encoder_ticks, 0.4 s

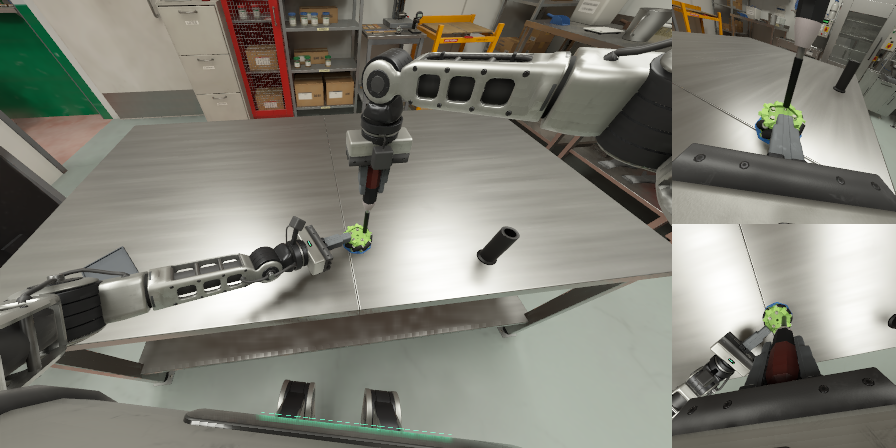R joints 97 14 -100 77 98 -84 50, 497 -37 192, 0 0 -100, 20 -98 0, 30. L joints 33 39 -76 93 -120 -8 -15, 463 12 45, 56 -80 -21, -82 -58 0, 0. Torso joints 406. Base. Head 5 50. Camera 117 7 515, 64 6 -77, 9 -100 0
3149,2213,911,2921,3166,1096,2615,30,2427,2491,1186,3110,681,1960,1879,0,406,0,0,2048,2105,2618

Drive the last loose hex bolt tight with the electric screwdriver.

3141,2213,908,2921,3160,1103,2615,19,2428,2490,1185,3109,681,1960,1880,0,406,0,0,2048,2105,2617
